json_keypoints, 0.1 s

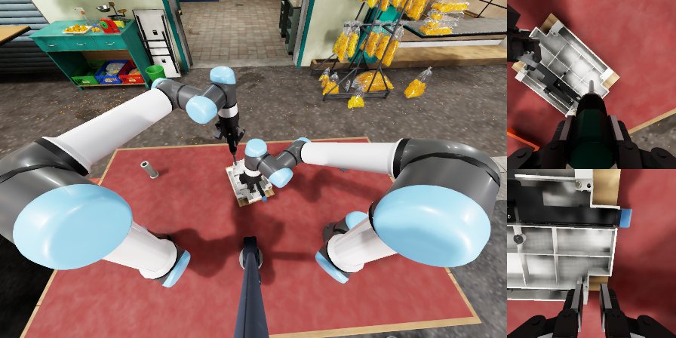R 299 -12 114, -5 10 -99, -93 -36 1, 17. L 448 58 297, -2 0 -100, 49 87 -1, 33. Camera -89 -5 852, 56 -4 -83, -6 -100 0
{"right": {"points": [305.0, -24.1, 233.0, 316.1, -5.7, 113.6, 281.9, -18.8, 114.0]}, "left": {"points": [450.5, 57.9, 416.6, 460.9, 81.5, 296.4, 434.7, 35.4, 296.8]}}

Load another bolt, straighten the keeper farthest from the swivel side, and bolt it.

{"right": {"points": [308.5, -81.8, 227.1, 313.9, -54.2, 109.4, 285.7, -64.4, 109.6]}, "left": {"points": [401.9, 45.8, 413.4, 403.7, 55.3, 293.3, 393.7, 37.7, 293.5]}}
